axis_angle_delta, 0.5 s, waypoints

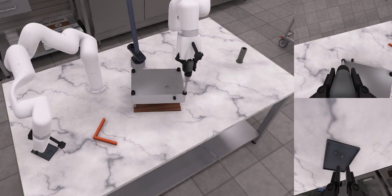R 374 -726 59, -20 -28 -94, 81 -59 1, 13. L 489 27 341, 31 -8 -95, -25 -97 0, 36. Camera 1110 -552 1049, -58 33 -75, 49 87 0

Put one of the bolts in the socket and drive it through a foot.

right position: 0.0 0.0 0.0
left position: -0.1 0.0 1.3; rotation: 0.46 -0.84 -0.28 0.3; gripper: 2.6
